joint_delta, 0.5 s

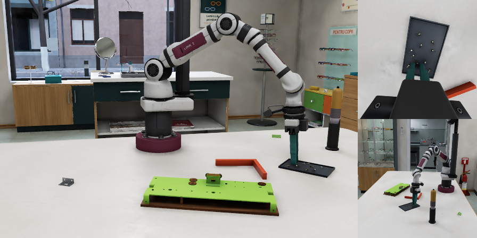R joints -53 53 83 -12 44 -6, 301 390 19, 6 6 -100, 73 -68 0, 12. Camera 1318 -231 385, -95 22 -20, 23 97 1

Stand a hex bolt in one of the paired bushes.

R499506499502493503500
